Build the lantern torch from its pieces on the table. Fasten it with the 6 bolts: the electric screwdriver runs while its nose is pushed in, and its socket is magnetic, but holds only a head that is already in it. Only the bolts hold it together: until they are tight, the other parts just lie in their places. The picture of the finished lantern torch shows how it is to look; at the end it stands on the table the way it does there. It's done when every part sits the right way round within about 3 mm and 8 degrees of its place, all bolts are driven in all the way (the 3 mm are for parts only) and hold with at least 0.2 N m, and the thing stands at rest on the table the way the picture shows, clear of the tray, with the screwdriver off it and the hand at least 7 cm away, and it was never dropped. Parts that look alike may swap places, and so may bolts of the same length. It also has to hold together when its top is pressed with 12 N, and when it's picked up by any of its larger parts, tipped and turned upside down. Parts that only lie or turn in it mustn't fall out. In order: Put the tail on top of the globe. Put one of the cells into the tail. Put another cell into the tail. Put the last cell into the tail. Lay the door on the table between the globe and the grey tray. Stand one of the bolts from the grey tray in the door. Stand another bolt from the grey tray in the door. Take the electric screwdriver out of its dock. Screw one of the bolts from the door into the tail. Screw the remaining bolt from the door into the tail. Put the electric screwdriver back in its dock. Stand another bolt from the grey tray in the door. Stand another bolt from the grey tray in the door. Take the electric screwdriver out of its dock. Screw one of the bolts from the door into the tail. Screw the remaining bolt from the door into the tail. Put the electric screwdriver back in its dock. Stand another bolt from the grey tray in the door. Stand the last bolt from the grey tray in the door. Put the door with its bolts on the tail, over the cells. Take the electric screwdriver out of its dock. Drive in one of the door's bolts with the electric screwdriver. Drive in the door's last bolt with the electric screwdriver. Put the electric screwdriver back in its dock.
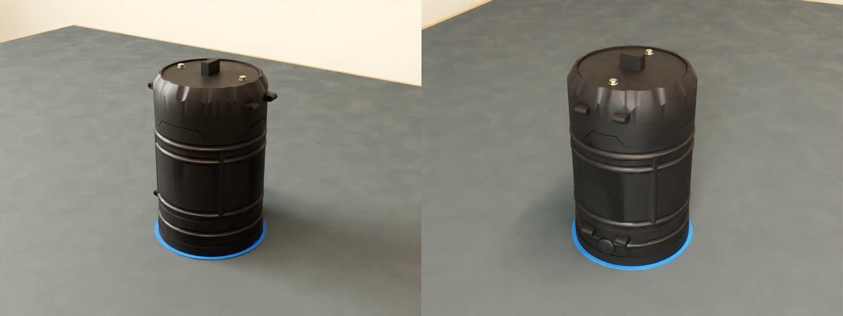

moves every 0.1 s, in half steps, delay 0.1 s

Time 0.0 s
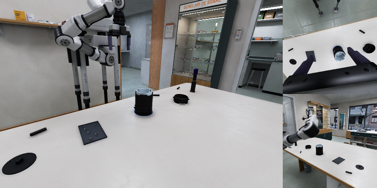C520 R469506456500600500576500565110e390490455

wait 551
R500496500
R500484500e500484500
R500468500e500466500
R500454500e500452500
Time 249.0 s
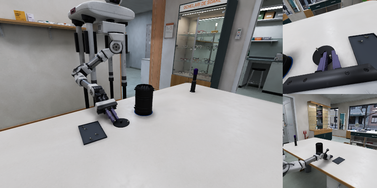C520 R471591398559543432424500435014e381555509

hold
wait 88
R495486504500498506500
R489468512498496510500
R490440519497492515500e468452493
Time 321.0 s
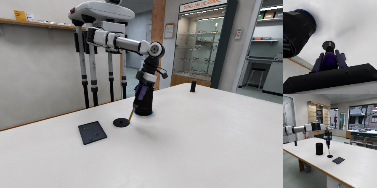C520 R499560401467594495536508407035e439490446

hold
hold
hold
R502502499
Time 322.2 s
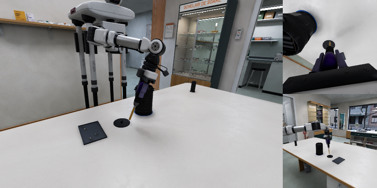C520 R500557401468595495536508407035e439489446

hold
hold
hold
hold
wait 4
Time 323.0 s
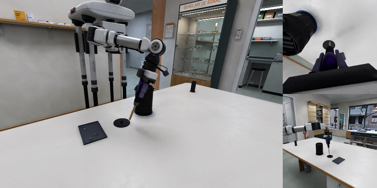C520 R500557401468595495536508407035e439489446

hold
hold
hold
hold
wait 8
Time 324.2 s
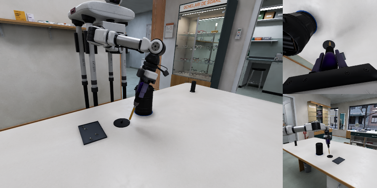C520 R500557401468595495536508407035e439489446

hold
hold
hold
hold
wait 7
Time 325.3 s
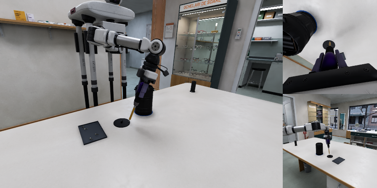C520 R500557401468595495536508407035e439489446

hold
hold
hold
hold
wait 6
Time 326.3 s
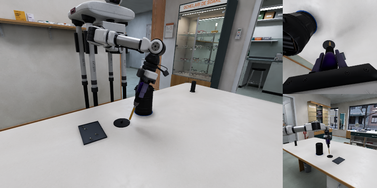C520 R500557401468595495536508407035e439489446

R503486500502496499500
R510468502505488496500
R511442509509478492500
R505420522511468488500
R499406533512462487500
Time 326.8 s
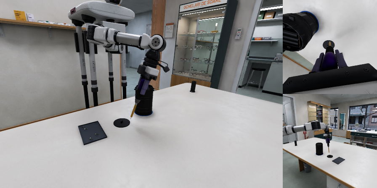C520 R502549402472596496546510412035e437484447

R496402538512458487500
R498402541511456485500
R498402544511456485500
R496402551511456485500
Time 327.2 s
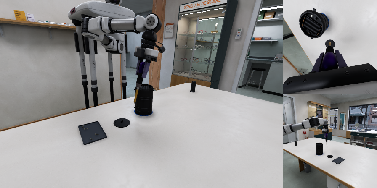C520 R501529410483599497571510430035e428476451

R494406558510454484500
R493422566507454484500
R490446574505458485500
R492482562504468489500
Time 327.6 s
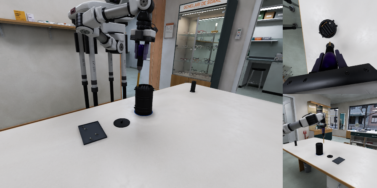C520 R500513420494600499588505453035e421473454

R496518535
R500528513
R503518503
hold
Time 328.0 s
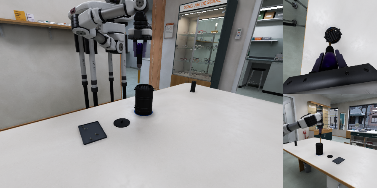C520 R499514429499600500594501466035e415475455

R500498500
hold
R500498500500498500500
hold
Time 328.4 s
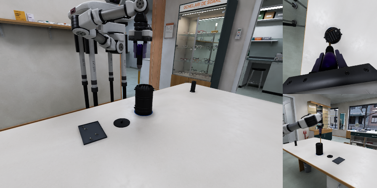C520 R499515429499600500594501467035e416475455

hold
hold
hold
hold
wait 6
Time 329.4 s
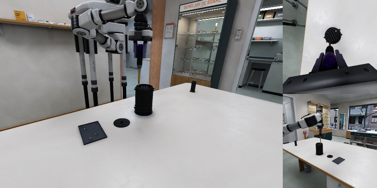C520 R499515429499600500594501467035e416475455

hold
hold
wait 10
R500500500
R500504500
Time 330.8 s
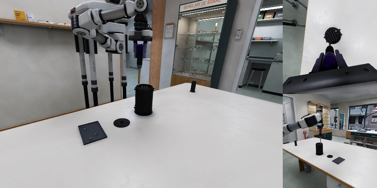C520 R499515429499600500594501467035e416475455

R500512500
R498518501
R498520501
R498518501
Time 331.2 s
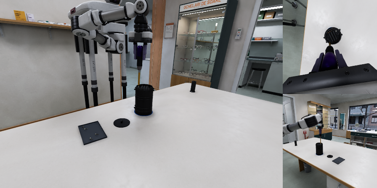C520 R499518429499600500594501467035e415477455

R500514500
R500510500
R500508500
R501506502
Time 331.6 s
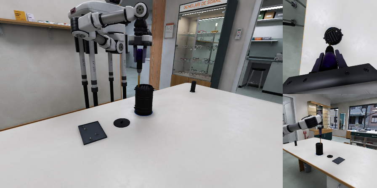C520 R499521429499600500594501467035e415478455

R501506502
R500508500
R500510500
R500510500
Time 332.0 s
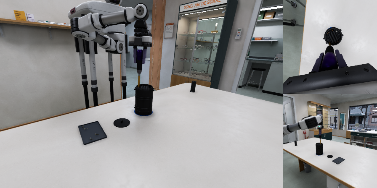C520 R499521429498600499594501467035e415479455

R500510500
hold
R500500500
hold
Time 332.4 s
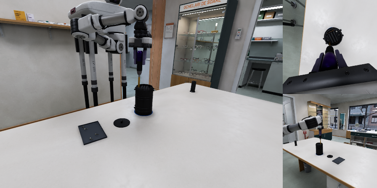C520 R499523429499600500594501467035e414479454

hold
hold
R500504500
R499506498
R499510498
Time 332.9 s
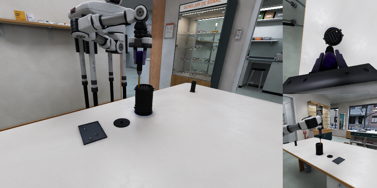C520 R499523429499600500594501467035e415479454

R498512501
R498512501
R500510500
hold
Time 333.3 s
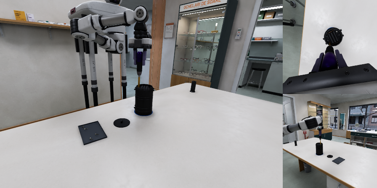C520 R499524429499600499594501467035e414480454

hold
hold
R499508498
R499510498
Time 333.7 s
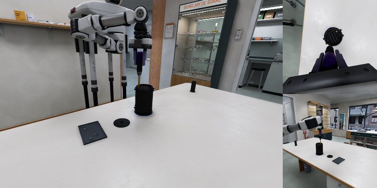C520 R499524429499600499594501467035e414480454

hold
hold
hold
R499510498
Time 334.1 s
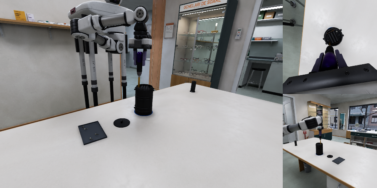C520 R499524429499600500594501467035e414480454

hold
hold
R500510500
hold
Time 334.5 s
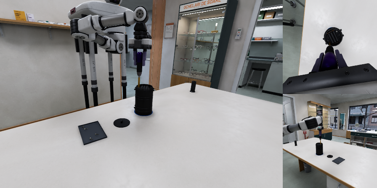C520 R499524429499600500594501467035e414480454

hold
hold
hold
R499510498
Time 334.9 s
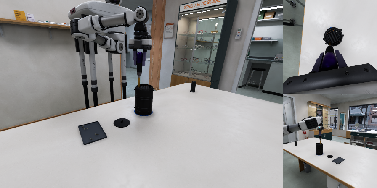C520 R499524429499600499594501467035e414480454

hold
hold
R500510500
hold
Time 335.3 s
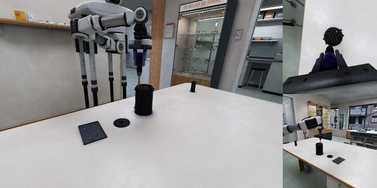C520 R499525429499600500594501467035e414480454

hold
hold
hold
hold
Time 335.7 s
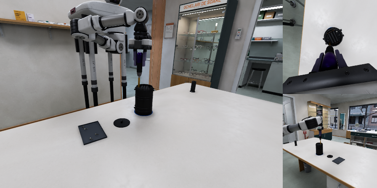C520 R499525429499600499594501467035e414480454

hold
hold
hold
hold
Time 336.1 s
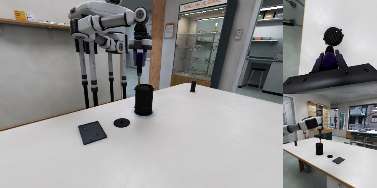C520 R499525429499600499594501467035e414480454

hold
hold
hold
hold
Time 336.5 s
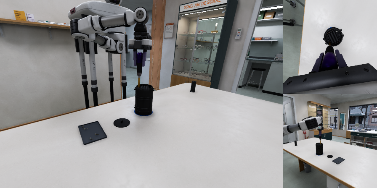C520 R499525429499600499594501467035e414480454

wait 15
R500504500
R500486500
R504466502
R515448511
R531434527
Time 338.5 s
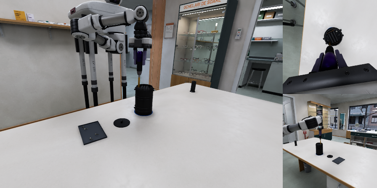C520 R500522429499600500594501467035e415479454

R549432545
R563436559
R574448571
R580462576
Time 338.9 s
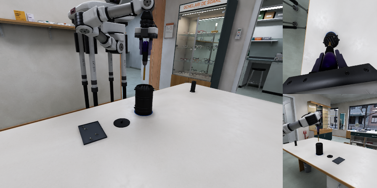C520 R508509437498600500594501467035e423471454

R585474578
R587484578
R587492578
R587496578
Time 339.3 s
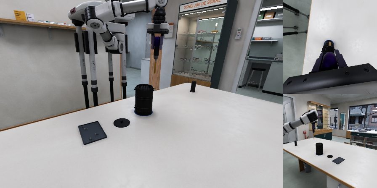C520 R528503455498600500594502467035e442464453

R586496576
R585496578
R585498578
R587500578e601516508
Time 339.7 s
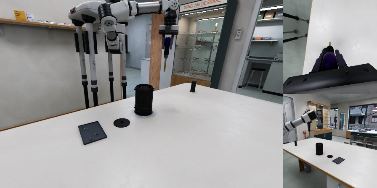C520 R545503471498600500594502467035e461461455

R587502578
R586506576
R585508578
R584510581
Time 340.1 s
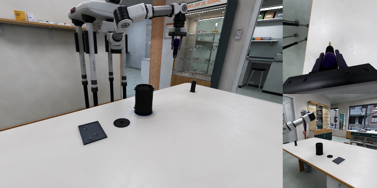C520 R561504484498600500594502467035e477463458

R583514579
R583518576
R583522576
R585524578
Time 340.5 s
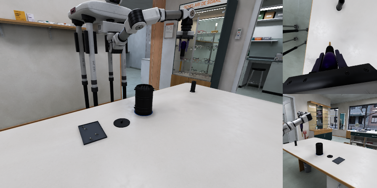C520 R578507500498600500594502467035e496464467

R583530576
R585534572
R584536571
R581538570
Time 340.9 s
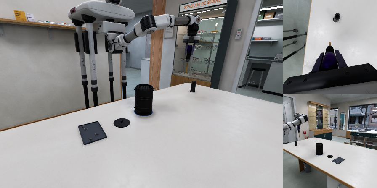C520 R597514518498600500594502467035e518470485

R582538569
R584538568
R581540568
R570542561
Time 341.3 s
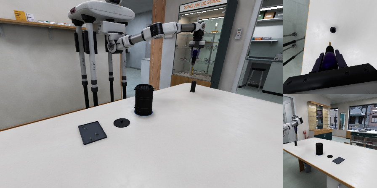C520 R614522532498600500594502467035e532478507

R545544540
R521542516
R506526500
R502508499
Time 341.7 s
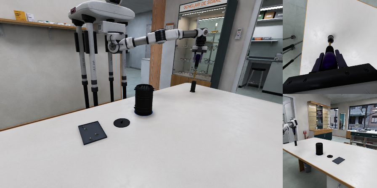C520 R622530540498600500594502467035e536483517

hold
hold
hold
hold
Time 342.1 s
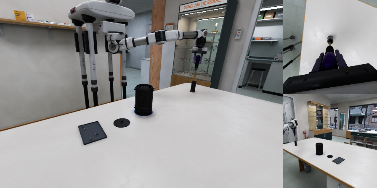C520 R622531539499600500594501467035e536483517

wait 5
R500502500
R500522500500500497500
R500544500
R500564500500500497500
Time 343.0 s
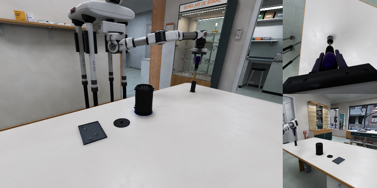C520 R622534540500600500594500467035e536484516

R500572500
R498578501
R498572501
R498558501
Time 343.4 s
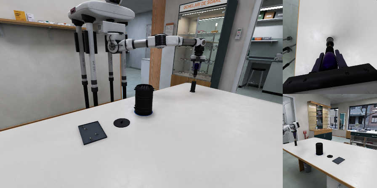C520 R622551540500600500594500467035e536492511

R500542500
R499528498
R500520500e500504500
R498510501
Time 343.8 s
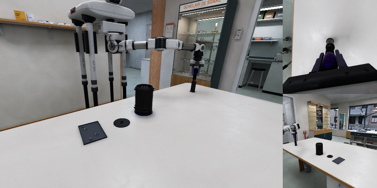C520 R622558540501600500594499467035e536495511

hold
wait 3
R497502500501500502521
hold
hold
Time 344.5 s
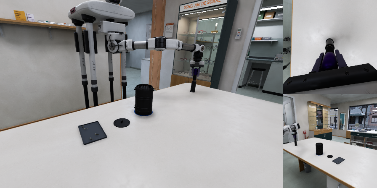C520 R622559540502600500594499467035e536495510

R498502501500500503500
R498500501
R498500501
hold
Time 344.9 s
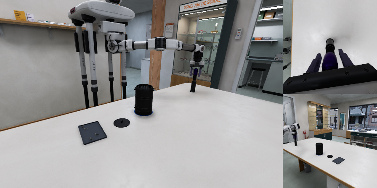C520 R622559540501600500594500467056e536495511

hold
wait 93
R500494500500502500500
R500476500500510500500
R499450498500520500500
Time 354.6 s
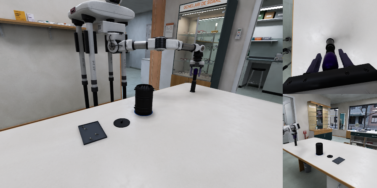C520 R622558540500600500594500466056e536495511

R499420498500532500500
R493404495500540500500
R472418479500546500500
R448448455500550500500
